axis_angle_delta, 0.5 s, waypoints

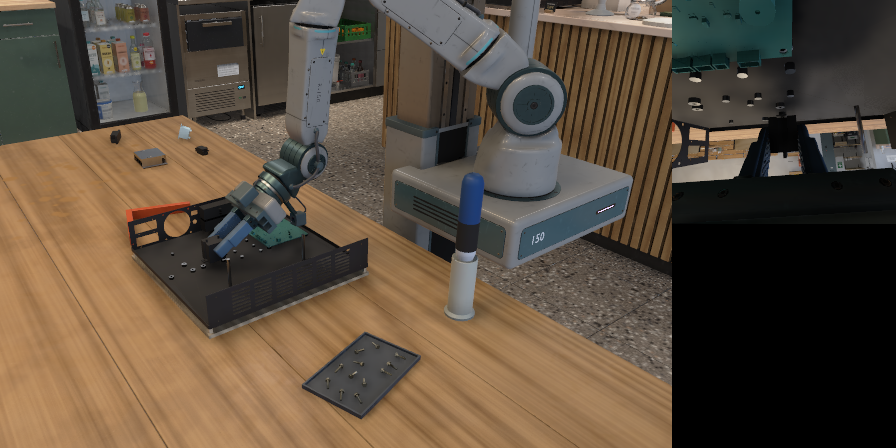R -187 -475 811, 1 -84 -55, 100 2 0, 27. Base. Camera 689 -868 1304, -72 54 -43, 60 80 0

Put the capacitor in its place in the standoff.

position: -0.1 -0.2 -0.5; rotation: 0.67 -0.38 -0.64 0.4; gripper: 0.0
base: 0.0 0.0 0.0
